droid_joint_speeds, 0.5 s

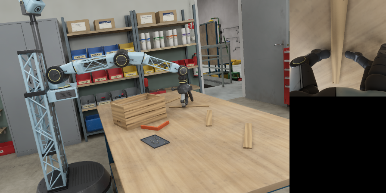R joints 19 79 14 37 -15 66 -62, 962 -241 769, 0 0 -100, 61 79 0, 40, tips 0 -33 158, 30 125 157, 0 30 160, -30 124 157. Torso joints 505. Base. Camera 242 -1870 1250, 24 95 -20, 95 -27 -13

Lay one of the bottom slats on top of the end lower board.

[0.00, 0.01, 0.00, 0.00, 0.00, -0.01, 0.00, 0.74, 0.000, 0.000, 0.000, 0.000, 0.000, 0.000, 0.000, 0.000, 0.000, 0.000, 0.000, 0.000, 0.000, 0.000, 0.000, 0.000]
